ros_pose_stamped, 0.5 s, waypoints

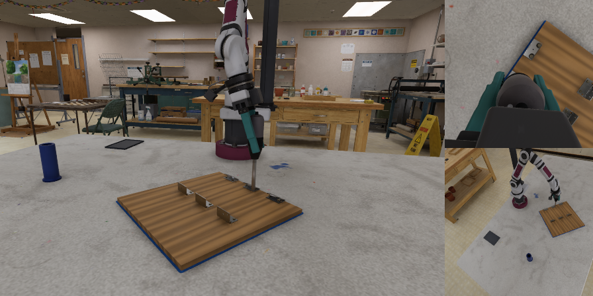R 364 105 132, 6 32 -94, 98 -17 1, 38. Camera 1015 151 295, -95 -20 -26, -21 98 2
pose: {position: {x: 0.3643, y: 0.1046, z: 0.1315}, orientation: {x: -0.755, y: -0.634, z: -0.129, w: 0.104}}
gripper: {position: 0.0379}

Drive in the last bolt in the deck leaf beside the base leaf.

pose: {position: {x: 0.3619, y: 0.0991, z: 0.1515}, orientation: {x: -0.755, y: -0.634, z: -0.128, w: 0.105}}
gripper: {position: 0.0278}
